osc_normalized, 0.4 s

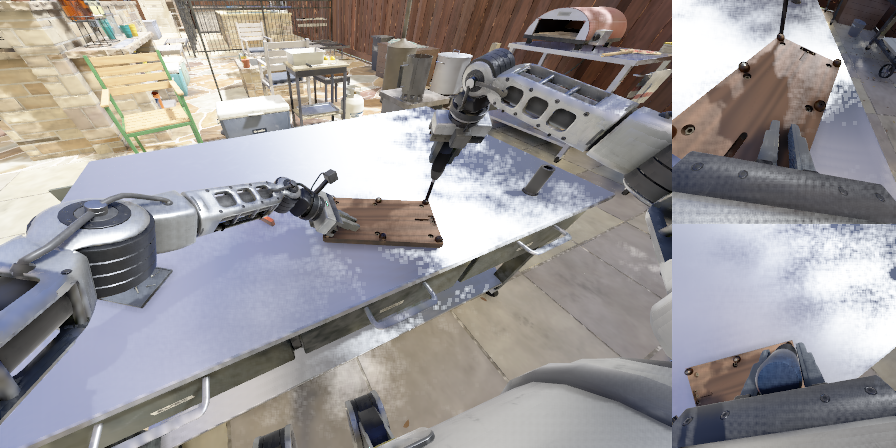R 542 -445 178, 30 -14 -94, -41 -91 0, 34. L 509 -195 42, -3 -79 -62, -100 4 0, 14. Base. Head -18 45. Camera 117 -24 465, 68 -21 -71, -30 -95 0

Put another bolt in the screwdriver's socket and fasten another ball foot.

[0.001, -0.001, -0.007, 0.000, 0.000, 0.000, 0.56, 0.000, 0.000, 0.000, 0.000, 0.000, 0.000, 0.75, 0.000, 0.000, 0.000, 0.000, 0.000]
